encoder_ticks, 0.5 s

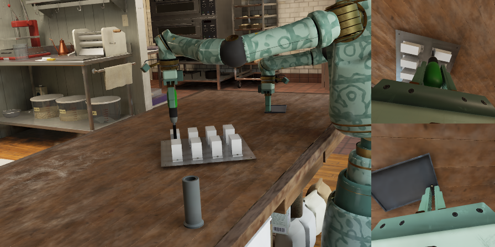R joints 54 45 -56 81 99 -99 44, 512 -309 17, -3 14 -99, -22 96 15, 9. L joints 83 35 -64 58 110 -120 -86, 618 335 178, 0 0 -100, 57 -82 0, 34. Torso joints 302. Base. Camera -202 1546 476, 52 -82 -25, -85 -52 -7
2658,2563,1416,2964,3177,922,2548,9,2990,2450,1323,2711,3305,688,1070,34,302,0,0,2048

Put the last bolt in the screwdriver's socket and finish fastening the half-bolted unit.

2658,2562,1416,2962,3175,923,2546,10,2985,2449,1323,2709,3297,694,1065,1,302,0,0,2048
